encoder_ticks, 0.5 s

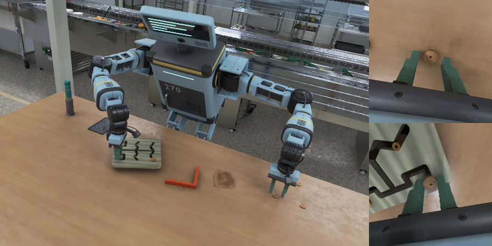R joints 125 12 -108 71 -80 75 -52, 590 -59 63, 0 0 -100, 94 34 0, 23. L joints 103 89 -89 90 90 -74 1, 405 606 27, 0 0 -100, 0 -100 0, 38. Torso joints 359. Base. Camera 1430 558 838, -81 -32 -50, -42 90 11
3465,2184,819,2857,1132,2904,1452,23,3225,3057,1034,3071,3069,1207,2061,38,359,0,0,2048

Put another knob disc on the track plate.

3453,2184,815,2855,1124,2893,1453,13,3211,3050,1027,3066,3066,1229,2063,38,359,0,0,2048
